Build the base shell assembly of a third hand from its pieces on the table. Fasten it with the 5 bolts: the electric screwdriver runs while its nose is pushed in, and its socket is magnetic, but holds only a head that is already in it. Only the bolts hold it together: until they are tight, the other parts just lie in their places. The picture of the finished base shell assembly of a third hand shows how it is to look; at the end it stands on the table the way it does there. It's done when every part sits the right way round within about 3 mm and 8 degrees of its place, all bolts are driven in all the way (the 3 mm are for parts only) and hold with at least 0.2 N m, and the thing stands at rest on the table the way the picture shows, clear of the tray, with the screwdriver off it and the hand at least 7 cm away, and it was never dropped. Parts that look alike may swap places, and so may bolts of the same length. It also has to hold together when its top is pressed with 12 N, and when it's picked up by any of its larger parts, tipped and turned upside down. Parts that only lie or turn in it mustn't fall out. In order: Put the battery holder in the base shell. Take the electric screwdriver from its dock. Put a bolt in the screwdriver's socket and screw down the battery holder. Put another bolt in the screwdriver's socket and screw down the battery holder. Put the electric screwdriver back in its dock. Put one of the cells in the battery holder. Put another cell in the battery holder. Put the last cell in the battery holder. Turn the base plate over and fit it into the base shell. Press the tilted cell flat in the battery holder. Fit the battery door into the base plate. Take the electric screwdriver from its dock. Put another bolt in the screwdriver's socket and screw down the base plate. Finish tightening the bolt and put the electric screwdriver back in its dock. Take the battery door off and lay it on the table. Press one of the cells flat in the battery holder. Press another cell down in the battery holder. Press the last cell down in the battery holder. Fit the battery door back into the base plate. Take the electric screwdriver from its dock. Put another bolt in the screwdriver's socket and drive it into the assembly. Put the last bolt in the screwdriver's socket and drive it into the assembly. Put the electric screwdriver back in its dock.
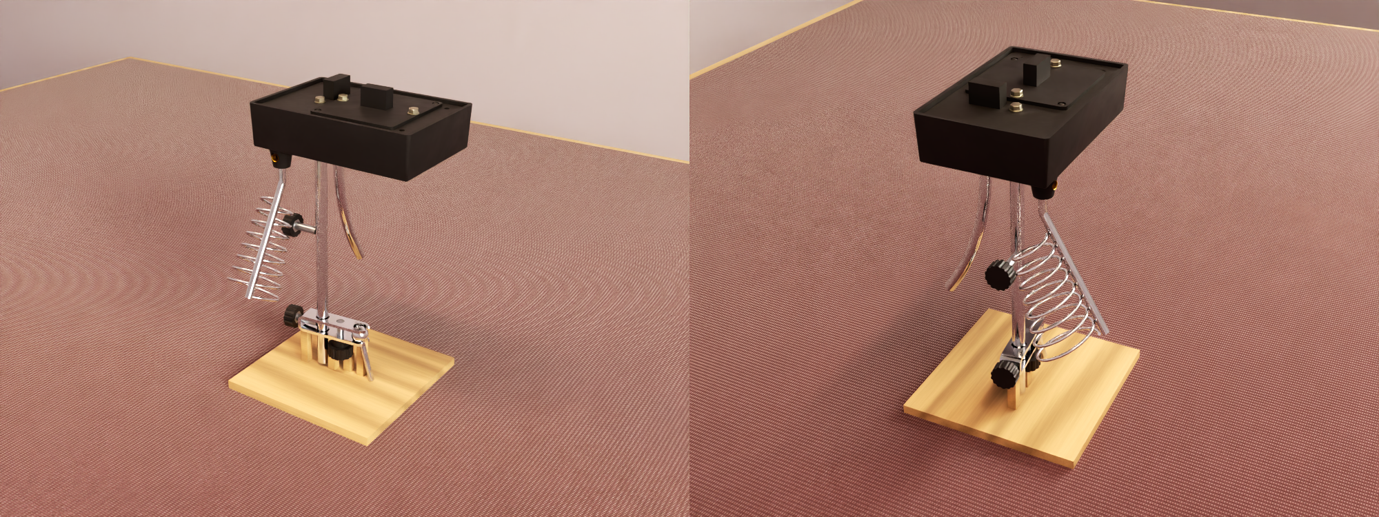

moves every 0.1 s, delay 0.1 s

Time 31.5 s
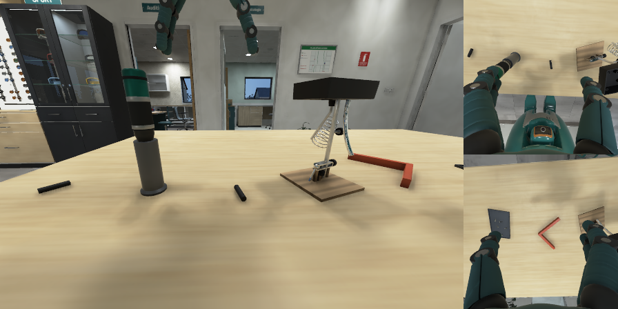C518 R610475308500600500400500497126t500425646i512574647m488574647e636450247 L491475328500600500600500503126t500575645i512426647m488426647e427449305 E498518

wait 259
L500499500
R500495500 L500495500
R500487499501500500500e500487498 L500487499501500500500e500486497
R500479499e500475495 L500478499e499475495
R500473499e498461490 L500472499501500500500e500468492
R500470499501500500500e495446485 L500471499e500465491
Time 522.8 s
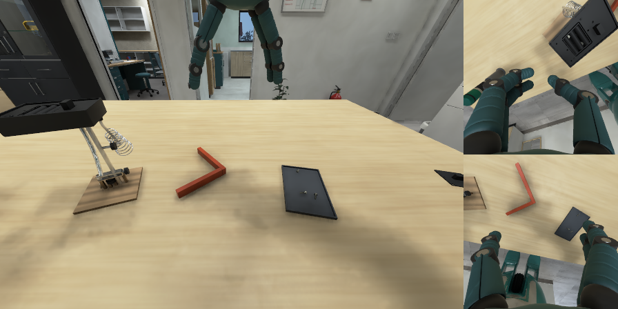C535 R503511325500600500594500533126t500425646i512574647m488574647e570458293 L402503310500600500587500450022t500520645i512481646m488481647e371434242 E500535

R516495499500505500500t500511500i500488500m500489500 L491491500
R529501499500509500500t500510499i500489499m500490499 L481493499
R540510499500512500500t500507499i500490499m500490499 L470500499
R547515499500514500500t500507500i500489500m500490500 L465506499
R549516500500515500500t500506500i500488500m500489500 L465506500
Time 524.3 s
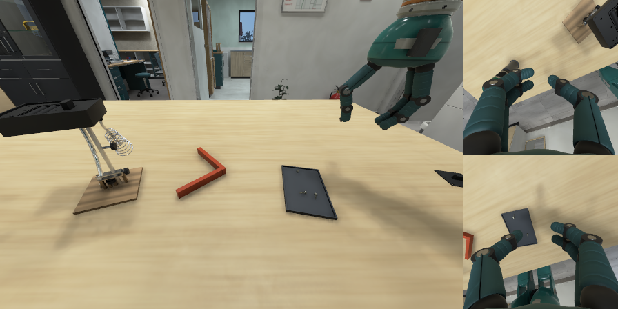C535 R570529324500600500593500462043t500464646i512522647m488524647e618464269 L380503309500600500587500450022t500520645i512481646m488481647e368437236 E500535

R549515501500515500500t500513500i500495500m500494500
R548517501500515500500t500513500
R548516501500515500500t500505499i500495499m500494499
R549515500500515500500t500513495i500488496m500488496
R549516499501515500500t500518491i500484493m500484493
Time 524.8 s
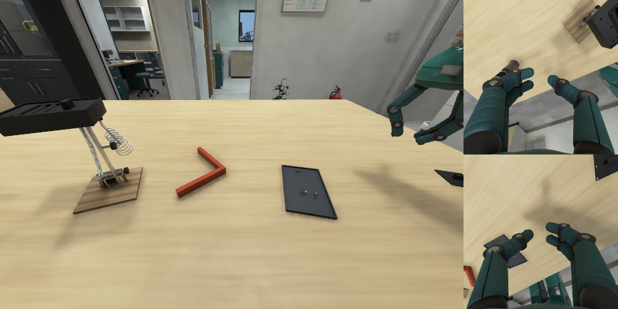C535 R597538324499600499578500437019t500480645i512515646m488515647e626465258 L380503309500600500587500450022t500520645i512481646m488481647e368437236 E500535

R548516499500515499500t500514494i500489496m500489496e507500489
R547516499500514499500t500495504i500508503m500508503
R546514500501514500500
R546514499500515500500t500491505i500511504m500511504
R547514498500515500500
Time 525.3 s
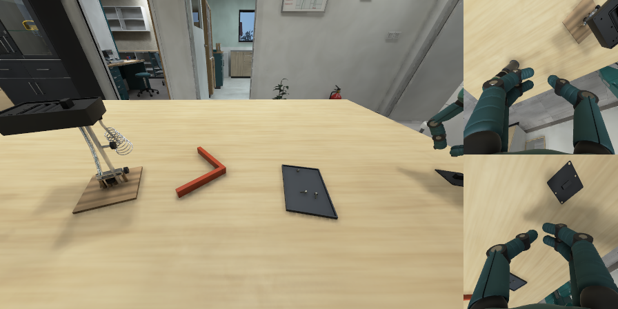C535 R621545323499600500560500420007t500487644i512511645m488511645e630466252 L380502309500600500587500450022t500520645i512481646m488481647e368437236 E500535

R546516499500514500500
R543518500500513499500
R530522500500509499500
R514523500501505499500
R504516500
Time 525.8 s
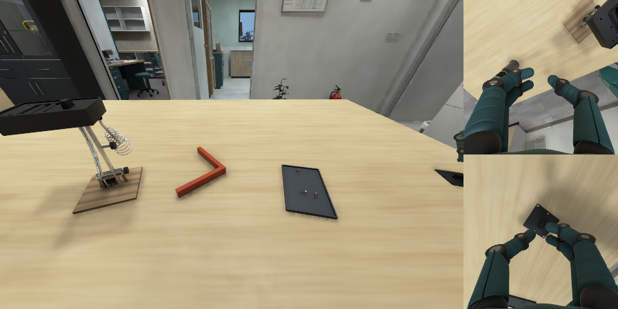C535 R644556323499600500538500408015t500483645i512515646m488515647e629473254 L380502309500600500587500450022t500520645i512481646m488481647e368437236 E500535

R501506500
R500501500
hold
hold
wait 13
R500502500
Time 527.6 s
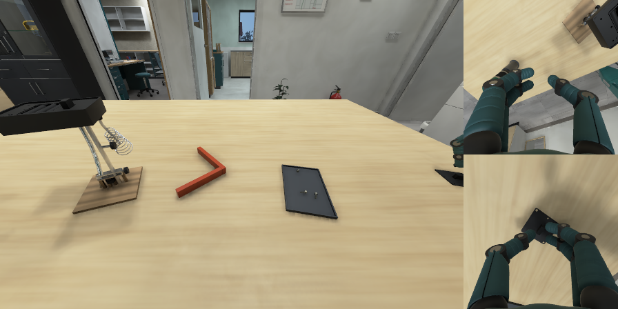C535 R645559323500600500537500407015t500483645i512515646m488515647e628475254 L380502309500600500587500450022t500520645i512481646m488481647e368437236 E500535

R501506500499499499500
R502508501
R501508501499499499500
R500508500
R500508500
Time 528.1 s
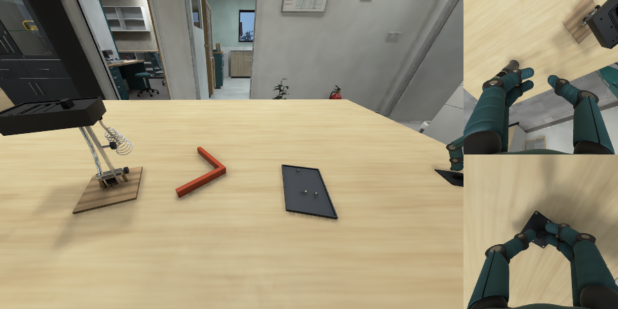C535 R645562323501600499539498408015t500483645i512515646m488515647e627477256 L380502309500600500587500450022t500520645i512481646m488481647e368437236 E500535

R501506500
hold
hold
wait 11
Rt500505500i500495500m500495500
R500501500
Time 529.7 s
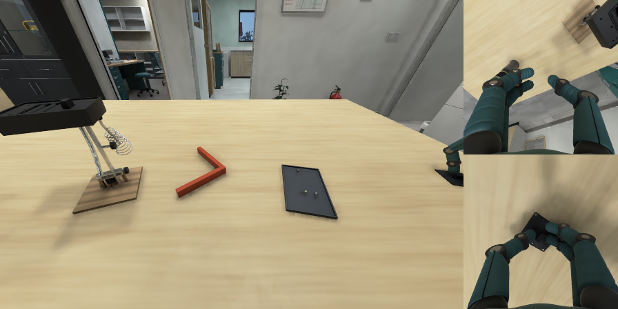C535 R645564323501600499539498408015t500483645i512515646m488515647e626479256 L380502309500600500587500450022t500520645i512481646m488481647e368437236 E500535

R500502500t500505500i500495500m500495500
Rt500505500i500495500m500494500
Rt500505500i500495500m500495500
Rt500505500i500495500m500494500
Rt500501500i500499500m500498499
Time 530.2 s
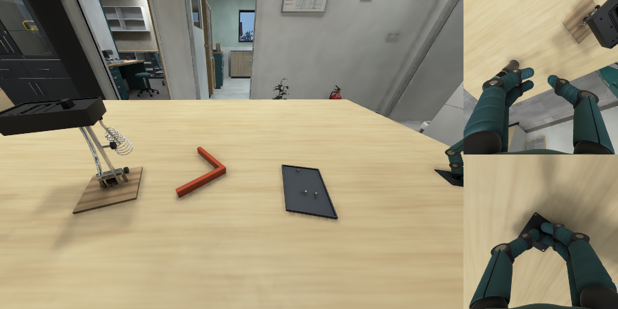C535 R645564323501600499539498408003t500490646i512509647m488510647e626479256 L380502309500600500587500450022t500520645i512481646m488481647e368437236 E500535

Rt500504498i500498499m500496498
R500500500t500506497i500498498m500495497
R500496500t500505497
R501490500t500506498i500497499m500493498e501491500
R501487501t500505498
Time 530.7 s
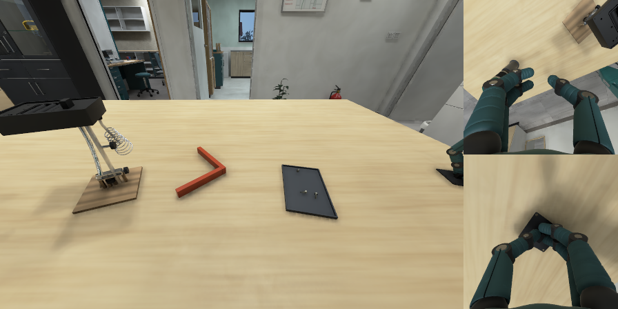C535 R645564323501600499539498408000t500491645i512505645m488509647e626479256 L380502309500600500587500450022t500520645i512481646m488481647e368437236 E500535

R501489500i500499500
R499495500
hold
R500500500
Rm500492497
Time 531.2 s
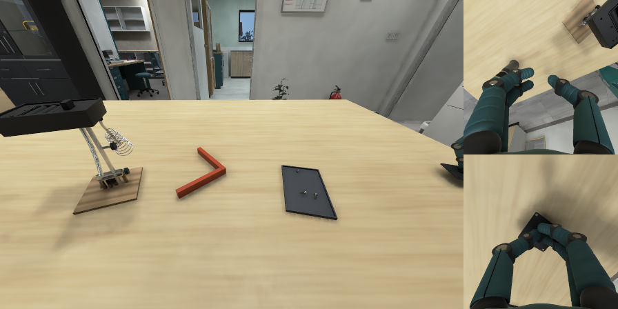C535 R645560323501600499539499408000t500492645i512504645m488509648e627476256 L380503309500600500587500450022t500520645i512481646m488481647e368437236 E500535

hold
hold
R500500500
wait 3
R499499500
R493493499500495500500
R485486497500489500500
R472482496500480500500
R459483496500472501500
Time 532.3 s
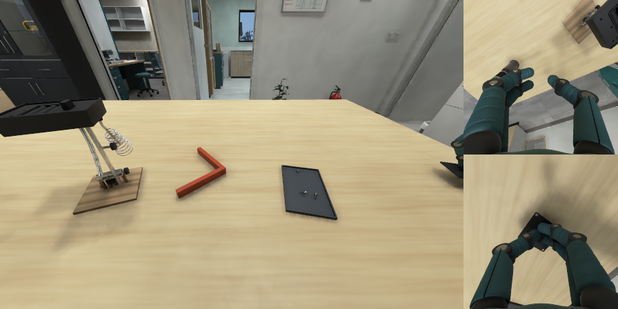C535 R642557323502600499546498411000t500492645i512504645m488509648e629473254 L380503309500600500587500450022t500520645i512481646m488481647e368437236 E500535

R453484496499468501500
R452485497499467500500
R451484498500467500500
R450484498499467501500e497491505
R451483497499467501500
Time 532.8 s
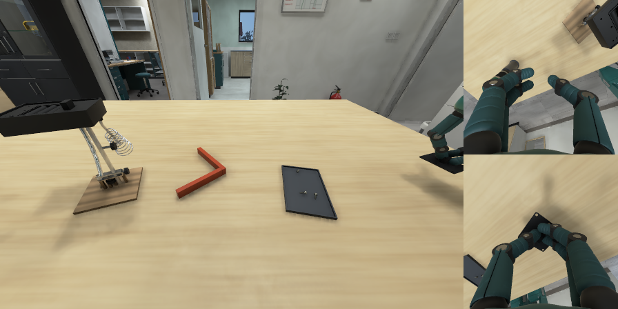C535 R617548321502600500587498452000t500492645i512504645m488509648e631467251 L380503309500600500587500450022t500520645i512481646m488481647e368437236 E500535

R451482496499467501500
R450483495499467501500
R450484495499467501500
R452485496499467501500
R453485497500468500500
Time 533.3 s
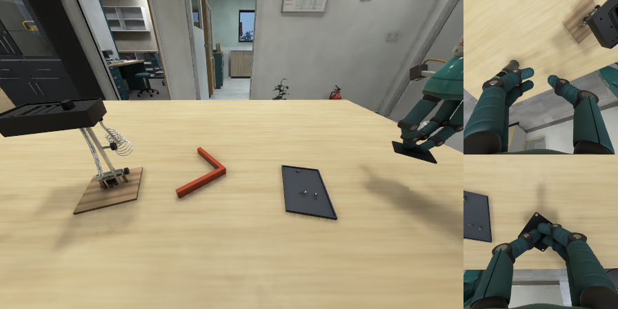C535 R590539319501600499599499513000t500492645i512504645m488509648e627465256 L380503309500600500587500450022t500520645i512481646m488481647e368437236 E500535

R452484496500468500500e486497519
R452484495499467501500m500492496
R451484496499467501500
R450484497500468501500t500504499
R450484497500467501500
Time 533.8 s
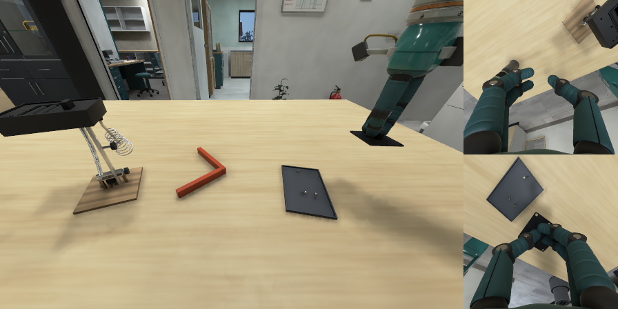C535 R564530317501600500572499569000t500492645i512504645m488509647e619464267 L380503309500600500587500450022t500520645i512481646m488481647e368437236 E500535

R450485497500467500500e470496525
R451485497500468500500m500493497
R452484498499468501500t500505498
R453485497499467500500
R453483498500467500500
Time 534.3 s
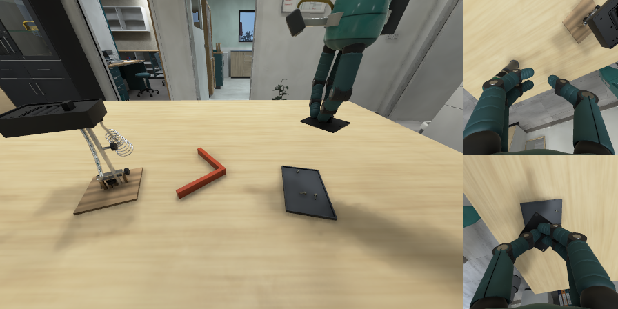C535 R537522315501600500518500598000t500491646i512504645m488508647e602464281 L380503309500600500587500450022t500520645i512481646m488481647e368437236 E500535

R452483498500467501500
R452484498500467501500
R452484497500467500500
R452483497501467500500e456488512
R452483496501468501500
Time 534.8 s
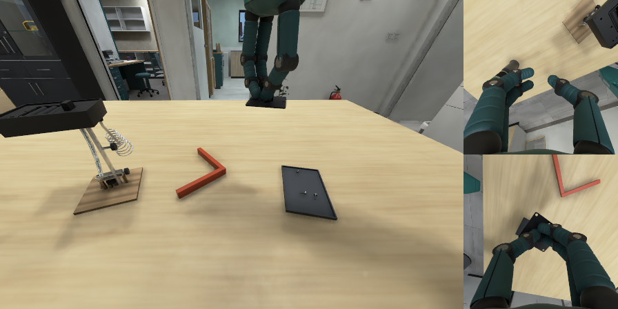C535 R510512314501600500456501590000t500491646i512504645m488509647e580461290 L380503309500600500587500450022t500520645i512481646m488481647e368437236 E500535

R454484495500469501500
R462486496500474500500
R472491497500481500500
R485496499500489501500
R495498500
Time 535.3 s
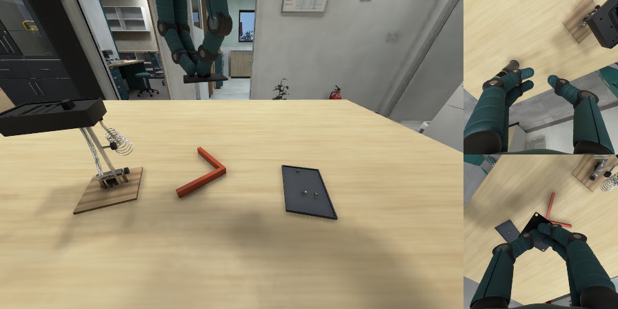C535 R488504312501600500417501556000t500491646i512504645m488509647e559456293 L380503309500600500587500450022t500520645i512481646m488481647e368437236 E500535

hold
hold
hold
hold
B500501500
B500504500
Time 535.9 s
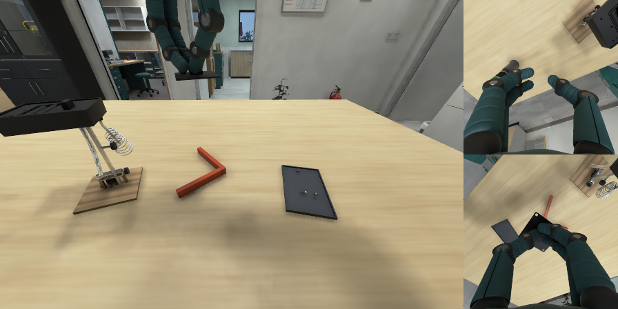C535 R487504312500600500416500553000t500491646i512504645m488509647e558455293 L380503309500600500587500450022t500520645i512481646m488481647e368437236 E500535

R500500500500500499500 B500509500
B500514500
B500518500
B500522500
B500526501
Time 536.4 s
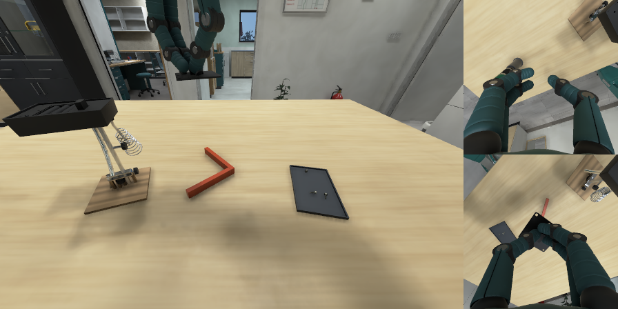C535 R487504312500600500416500553000t500491646i512504645m488509647e559455293 L380503309500600500587500450022t500520645i512481646m488481647e369437236 E500535

B500529501
B500532500
B500534500
B500535500
B500536501
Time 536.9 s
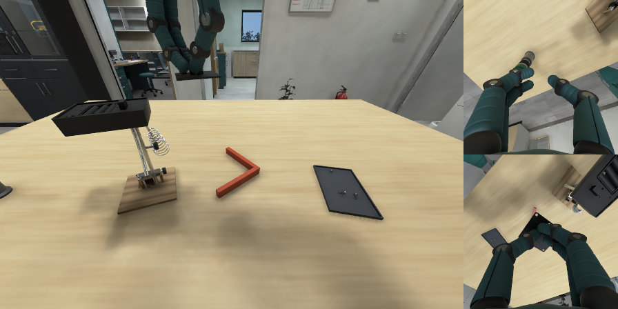C535 R487504312501600500416500554000t500491646i512504645m488509647e560455293 L380503309500600500587500450022t500520645i512481646m488481647e370437236 E500535

B500537501
B500537500
B499536500
B499535500
B500533501
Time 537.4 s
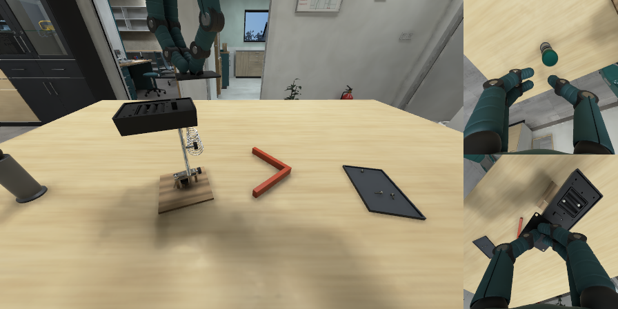C535 R487504312501600500416500554000t500491646i512504645m488509647e558455293 L380503309500600500587500450022t500520645i512481646m488481647e368437236 E500535

B500531501
R500501501 B500527500
B500524500
B500520500
B500516500
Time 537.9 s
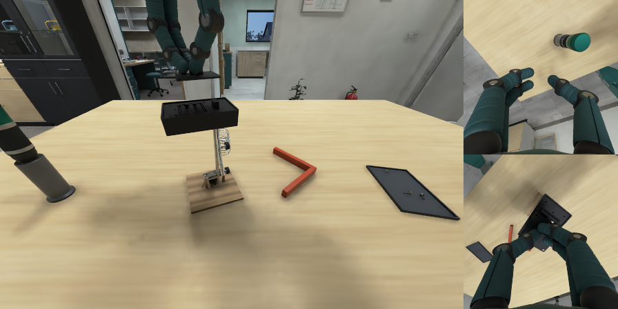C535 R487504312501600500416501554000t500491646i512504645m488509647e558455293 L380503309500600500587500450022t500520645i512481646m488481647e368437236 E500535

B500512500
B500507500
hold
hold
hold
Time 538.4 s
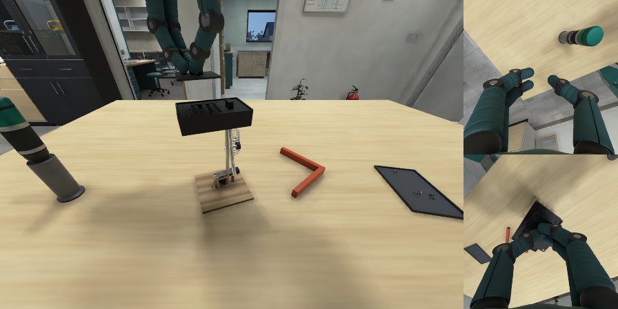C535 R487504312501600500416501554000t500491646i512504645m488509647e558455293 L380503309500600500587500450022t500520645i512481646m488481647e368437236 E500535

hold
hold
hold
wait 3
Rm500494498
hold
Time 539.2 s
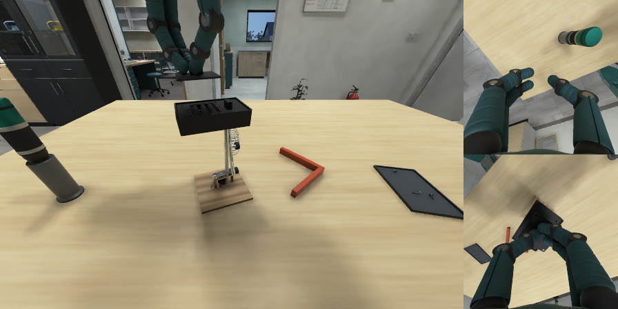C535 R487504312501600500416500554000t500491646i512504645m488509647e558455293 L380503309500600500587500450022t500520645i512481646m488481647e368437236 E500535

hold
Rm500493497
R501502500
R502509500
R504515500
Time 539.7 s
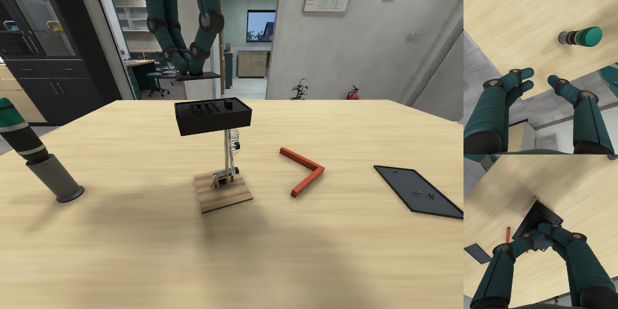C535 R487504312501600500416500553000t500492646i512504645m488509647e558456293 L380503309500600500587500450022t500520645i512481646m488481647e368437236 E500535

R504517500
R503514500
R501508499
hold
hold
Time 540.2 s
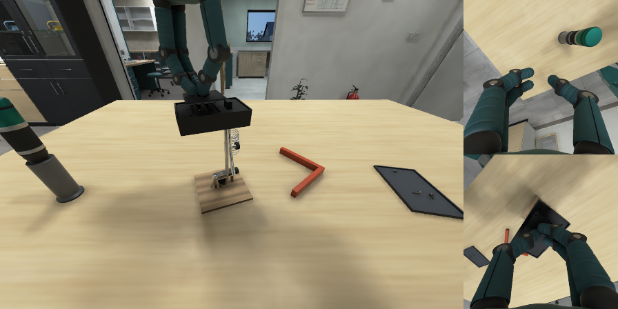C535 R488511312501600500416500554000t500492646i512504645m488509647e560460294 L380503309500600500587500450022t500520645i512481646m488481647e368437236 E500535

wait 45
R500502501500500501500
R500507502501499503500
R501510502502499503500
R501506501
hold
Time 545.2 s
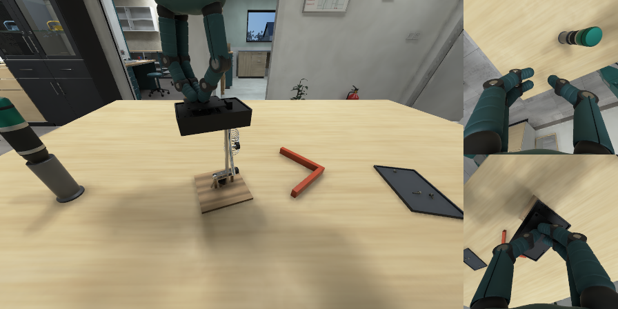C535 R488514313498600502415497553000t500492646i512504645m488509647e562462294 L380503309500600500587500450022t500520645i512481646m488481647e368437236 E500535

hold
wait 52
R500501500
R500502500
hold
R500502500
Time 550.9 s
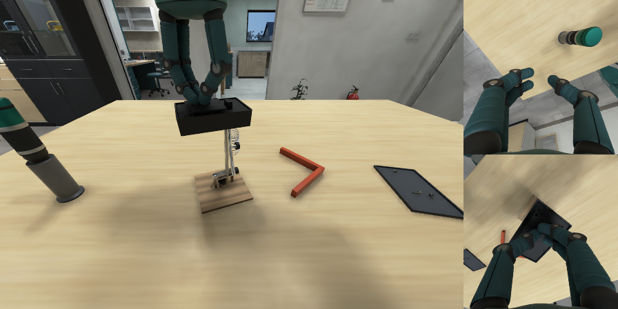C535 R488515313497600502415497553000t500492646i512504645m488509647e562462294 L380503309500600500587500450022t500520645i512481646m488481647e368437236 E500535

R500502499
R500502499
R500501500
R500501500
R500502500
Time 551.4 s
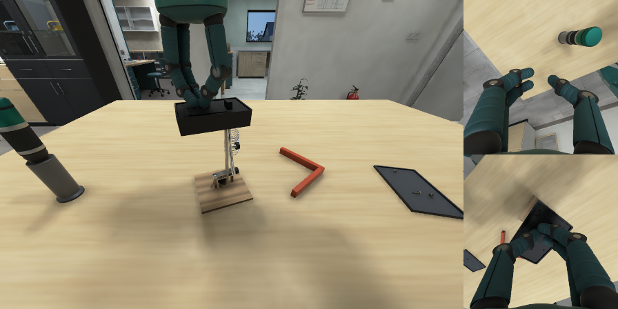C535 R488516312497600502415497553000t500492646i512504645m488509647e562463294 L380503309500600500587500450022t500520645i512481646m488481647e368437236 E500535

hold
Rt500504498i500499500m500495498
R500501500
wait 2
R500501500
hold
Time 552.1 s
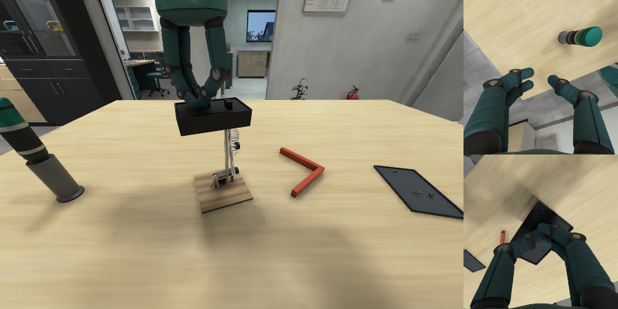C535 R488516312497600502415497553000t500495644i512503645m488505646e562463294 L380503309500600500587500450022t500520645i512481646m488481647e368437236 E500535

hold
R500501500
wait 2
Re497527499
hold
R500501500
hold
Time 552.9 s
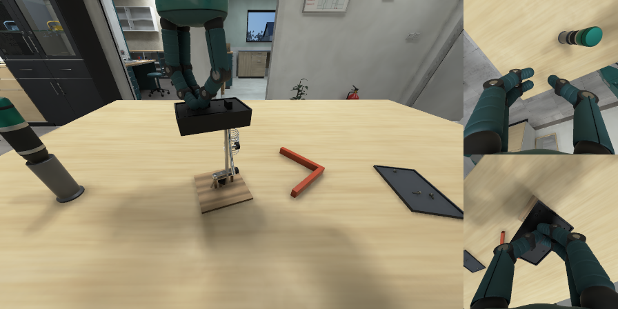C535 R488516312497600502415497553000t500495644i512503645m488505646e562470293 L380503309500600500587500450022t500520645i512481646m488481647e368437236 E500535

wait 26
Rm500498500
R500500500t500501500m500499500
R500499500t500499500i500501500m500501500
Rt500497500i500503500m500503500
Rt500496500i500505500m500504500
R500499500t500492501i500508501m500507500
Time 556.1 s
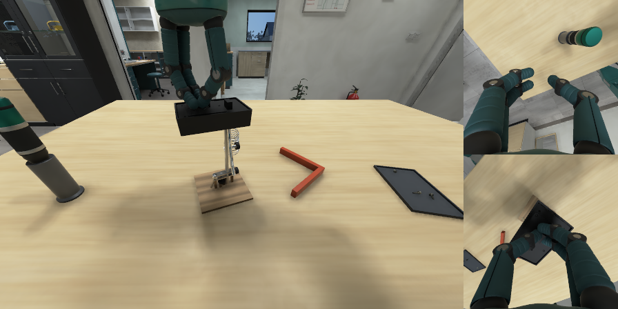C535 R488516312497600502415497553000t500494644i512503645m488507646e562470293 L380503309500600500587500450022t500520645i512481646m488481647e368437236 E500535

Rt500491501i500510501m500508500
Rt500492501i500509501m500507500
R501497500
R501491500t500496501i500504501
R501485502
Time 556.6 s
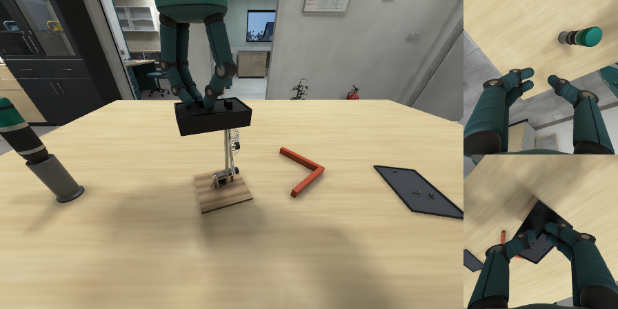C535 R488516312497600502415497553015t500484645i512515646m488516646e562469293 L380503309500600500587500450022t500520645i512481646m488481647e368437236 E500535

R504483507t500499500
R506486511
R507492513
R506496511
R503498506
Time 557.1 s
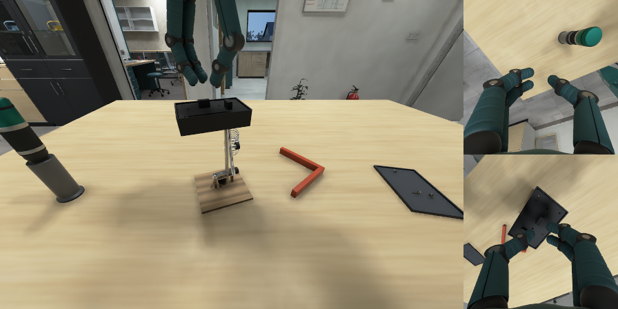C535 R491508317497600502415497553018t500482645i512517647m488517646e562465294 L380503309500600500587500450022t500520645i512481646m488481647e368437236 E500535

hold
hold
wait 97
L501500501
L504501502501500499500
L508502504502500497500
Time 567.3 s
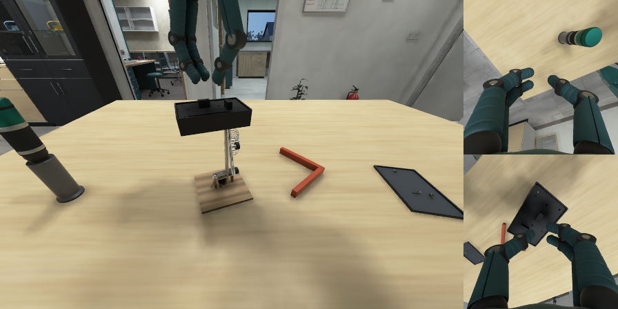C535 R492508318497600502415497553018t500482645i512517647m488517646e563465294 L381503310500600500587500450022t500520645i512481646m488481647e368437236 E500535

L512503505503499495500
L516504507504499494500
L520504509505499493500
L524504511505499492500
L528504512506498490500
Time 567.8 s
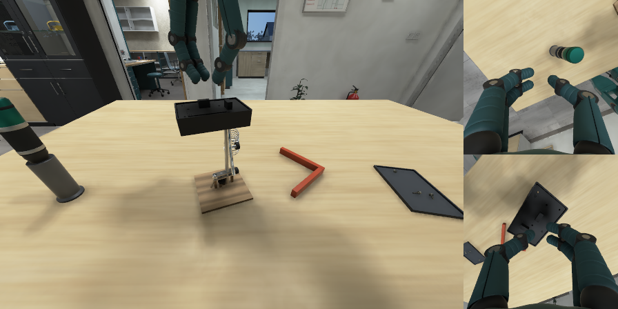C535 R492508318497600502415497553018t500482645i512517647m488517646e563465294 L388504313509599506587495451022t500520645i512481646m488481647e368438237 E500535

L531504513507497488500e501499502
L534503513507496486500
L537500514507494484500
L539500514507493483500
L540496516508492482500e501499503
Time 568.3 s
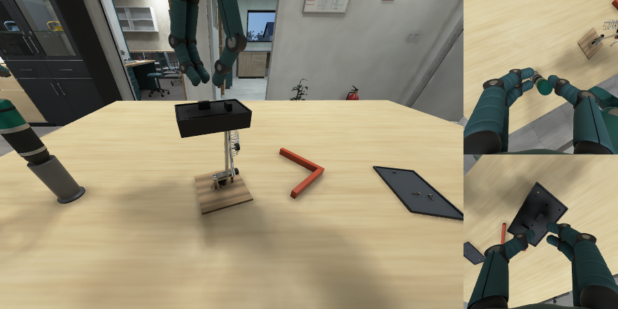C535 R492509318497600502415497553018t500482645i512517647m488517646e562465293 L409506321534592521587478457022t500520645i512481646m488481647e368439238 E500535

Re502500502 L540494516507491481500
L539492515506489480500e502500504
Re501505503 L537495515505487479500
R499493501 L534483518506484479500e502497501
Re501507502 L529495515502483479500
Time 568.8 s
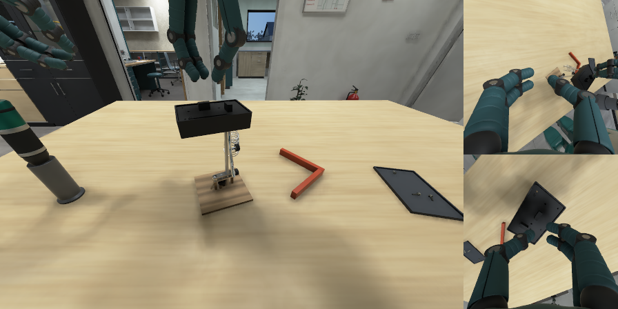C535 R491508318497600502415497553018t500482645i512517647m488517646e563464293 L430502331558571541582451470022t500520645i512481646m488481647e369439240 E500535

L525483518503481478500e502497503
Re501509504 L519498515499479478500
L512485518501476478500
L504499516497475478500
L497494517496472478500e502499505
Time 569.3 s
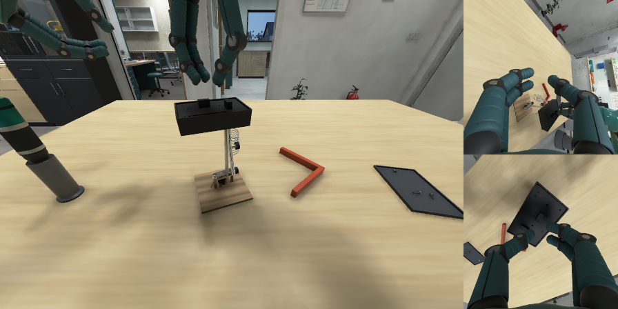C535 R492508318497600502415497553018t500482645i512517647m488517646e563465294 L441496339561548563564423496022t500520645i512481646m488481647e370440243 E500535

L489500516493469478500
L479504516491466478500
L471503515490463476500
L466503512488462474500e501502505
Re501500500 L464503509488462474500
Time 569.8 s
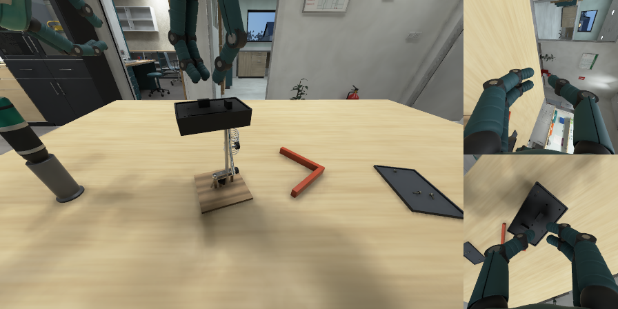C535 R492508318497600502415497553018t500482645i512517647m488517646e563465294 L430494350527538589509407537022t500520645i512481646m488481647e371439246 E500535

L465503506488464474500e502501504
L467496503489465474500
L469505498488466474500
L474498496490467475500
L478500491490468477500e501499502
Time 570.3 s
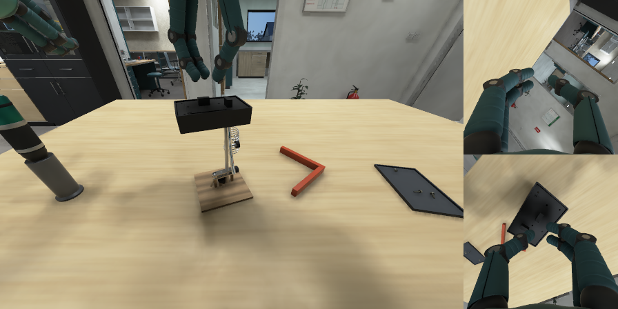C535 R492507318497600502415497553018t500482645i512517647m488517646e563464294 L411495351490553584439430537022t500520645i512481646m488481647e372438248 E500535

Re500499498 L482502487489470478500
L487503484489471478500e501500501
L492498482489472480500
L495507478486475481500
L499496479488477483500
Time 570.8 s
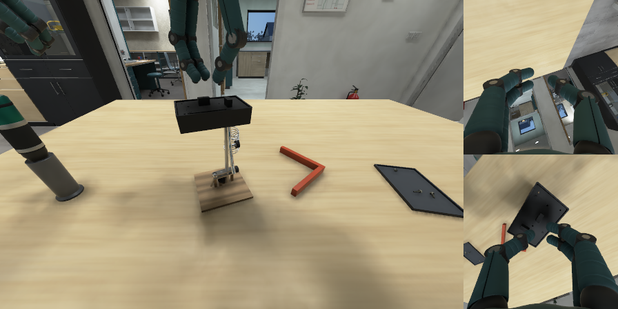C535 R492508318498600501415497553018t500482645i512517647m488517646e563465294 L403497342476577560405468503022t500520645i512481646m488481647e373437249 E500535

L501497476488478485500e500500500
Re500499497 L503496476487480486500
L504495476487482487500e500500500
Re500495497 L505489477488484488500
L504498477486487490500e499505502
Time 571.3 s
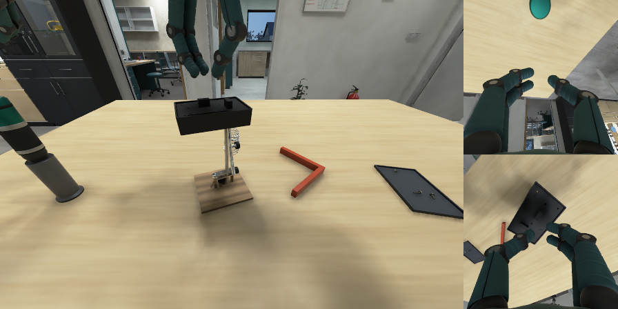C535 R492507318497600502415497553018t500482645i512517647m488517646e563463294 L404495328482593531405492470022t500520645i512481646m488481647e373435248 E500535

Re500495498 L505485481489489491500
L504494479488491492500e499504501
Re500496497 L505486483491492493500
L504495484490494494500e500503502
Re500496498 L504488488493496495500
